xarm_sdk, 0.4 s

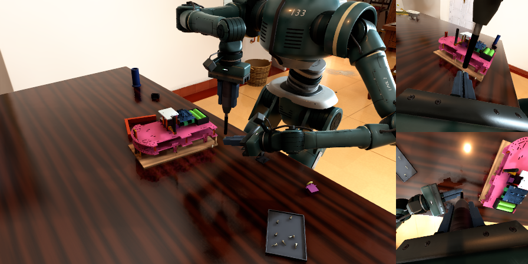R 437 79 237, 0 0 -100, 34 -94 0, 31. L 436 90 103, 32 -89 -31, -94 -34 0, 2. Base. Camera 1031 685 634, -53 -67 -51, -78 62 0
right.set_servo_cartesian([436.8, 78.8, 237.3, -179.9, -0.3, 20.1])
right.set_gripper_position(243)
left.set_servo_cartesian([435.8, 90.0, 102.9, 179.7, -71.8, -69.9])
left.set_gripper_position(13)
base.move(0.0, 0.0, 0.0)

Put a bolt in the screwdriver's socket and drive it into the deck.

right.set_servo_cartesian([436.7, 78.8, 238.3, -179.9, -0.3, 20.1])
right.set_gripper_position(2)
left.set_servo_cartesian([431.8, 99.7, 104.6, 179.7, -71.8, -69.9])
left.set_gripper_position(4)
base.move(-0.1, -0.2, 0.0)
